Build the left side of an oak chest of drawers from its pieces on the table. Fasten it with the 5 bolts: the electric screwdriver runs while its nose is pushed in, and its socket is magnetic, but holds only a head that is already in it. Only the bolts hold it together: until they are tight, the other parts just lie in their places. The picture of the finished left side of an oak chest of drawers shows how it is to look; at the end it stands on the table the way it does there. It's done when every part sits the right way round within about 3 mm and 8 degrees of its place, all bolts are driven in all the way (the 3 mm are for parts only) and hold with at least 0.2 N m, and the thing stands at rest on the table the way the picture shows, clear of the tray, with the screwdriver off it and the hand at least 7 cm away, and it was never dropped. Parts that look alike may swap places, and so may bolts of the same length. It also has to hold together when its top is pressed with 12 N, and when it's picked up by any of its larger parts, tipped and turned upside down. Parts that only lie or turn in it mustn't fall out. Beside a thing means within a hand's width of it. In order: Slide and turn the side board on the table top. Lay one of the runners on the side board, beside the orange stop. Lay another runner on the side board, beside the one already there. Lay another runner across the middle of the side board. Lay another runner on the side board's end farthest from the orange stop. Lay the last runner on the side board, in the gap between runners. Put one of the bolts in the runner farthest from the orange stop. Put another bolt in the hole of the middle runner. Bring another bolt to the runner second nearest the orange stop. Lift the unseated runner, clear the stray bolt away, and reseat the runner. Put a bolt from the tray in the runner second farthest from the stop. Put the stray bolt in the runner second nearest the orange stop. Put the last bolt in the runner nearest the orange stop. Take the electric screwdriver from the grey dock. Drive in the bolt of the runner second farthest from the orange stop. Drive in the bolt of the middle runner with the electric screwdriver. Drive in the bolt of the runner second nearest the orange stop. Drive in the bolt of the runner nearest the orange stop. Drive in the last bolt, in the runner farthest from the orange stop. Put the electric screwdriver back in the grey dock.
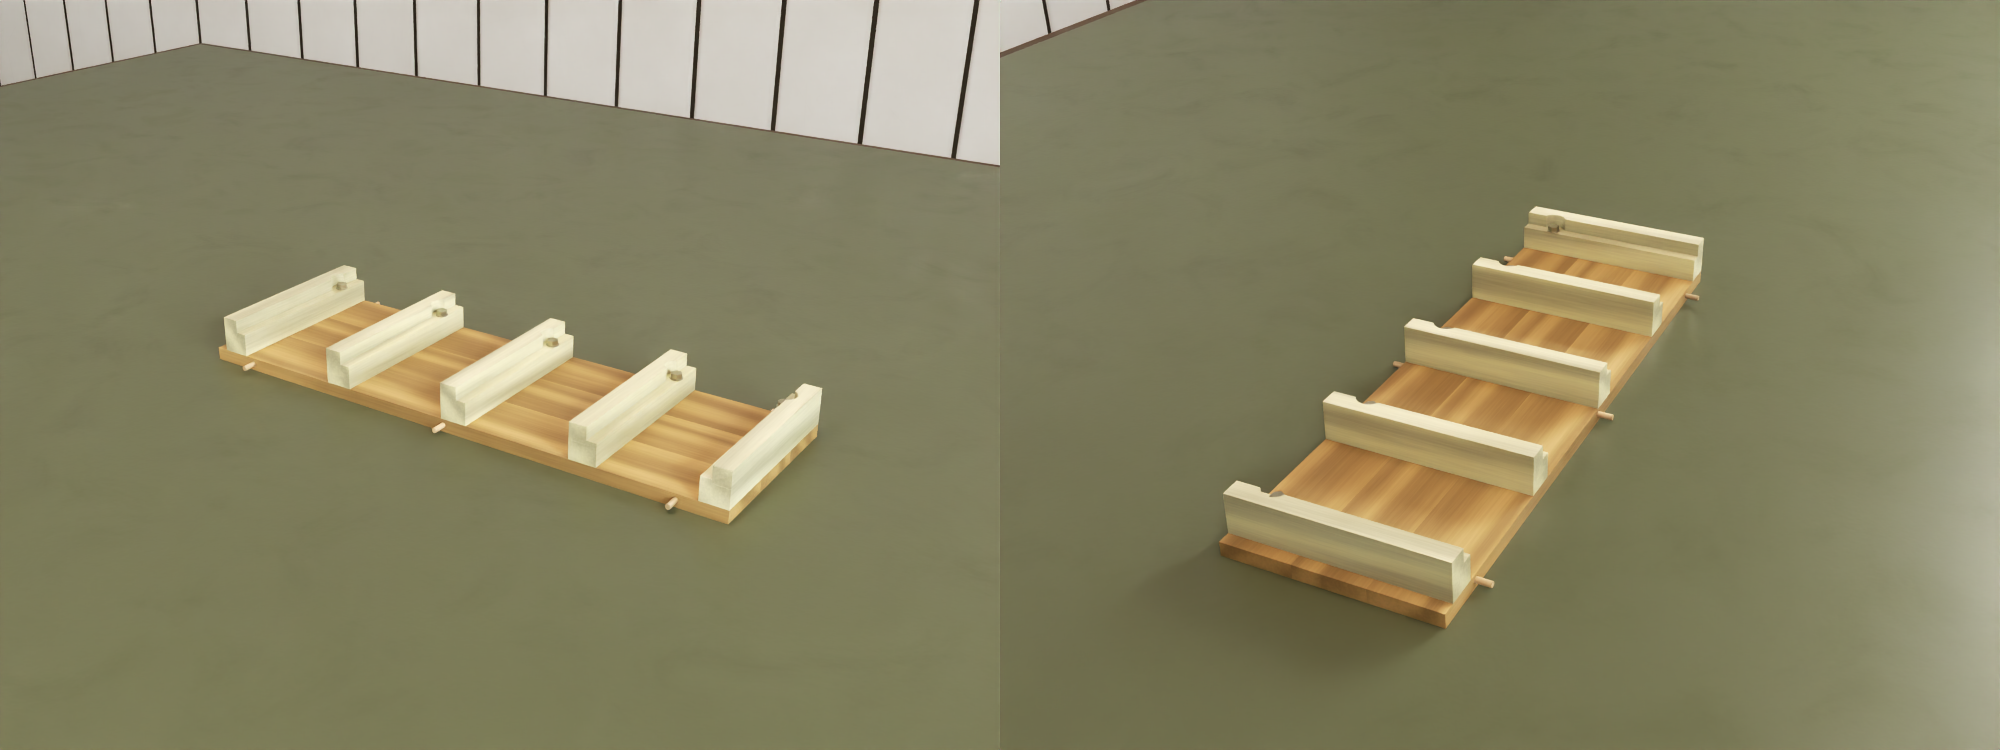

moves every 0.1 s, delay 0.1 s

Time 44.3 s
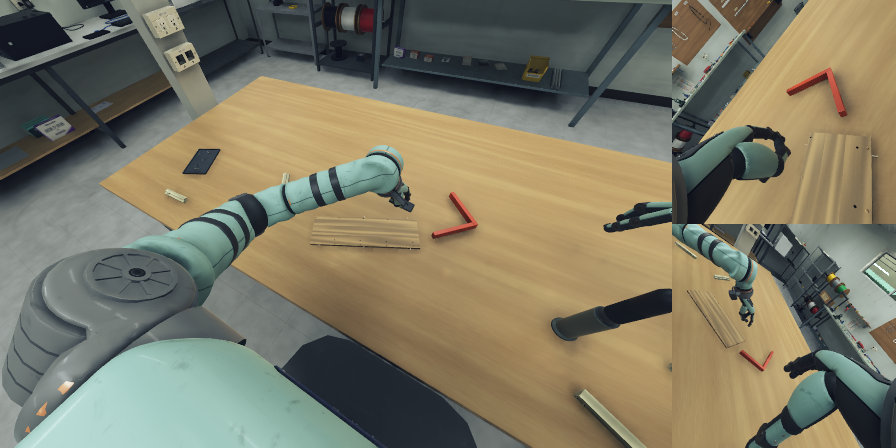C554 R589570280500600500493500600081t513490603i518589604m503590605e624545194 L530626348491599489435486425000t527435580i524408602m505466554e446592324 E530548

hold
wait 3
Lt500507508i499501501m500501505
Lt497525521i496502502m500500521
Lt491557526i494503502m499475546
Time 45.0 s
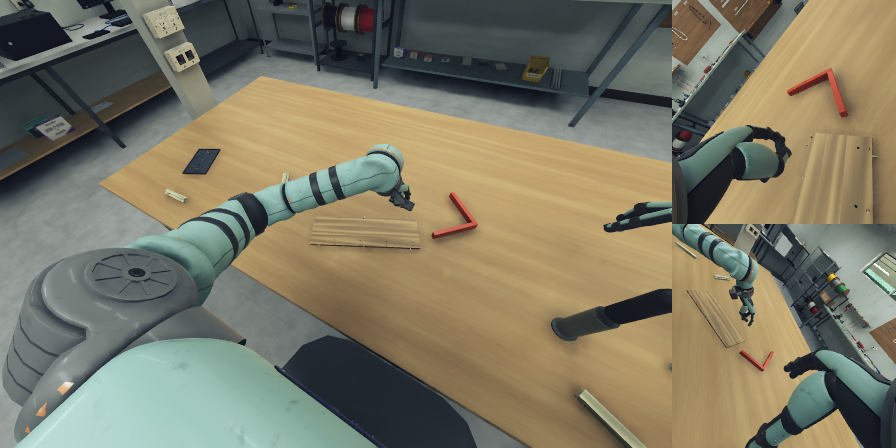C554 R589570280500600500493500600081t513490603i518589604m503590605e624545193 L530625348491599489435486425000t527438583i524408602m505467556e446592324 E530548

Lt488562518m499455545
Lt488554504i497502501m499446529
hold
Lm500481500
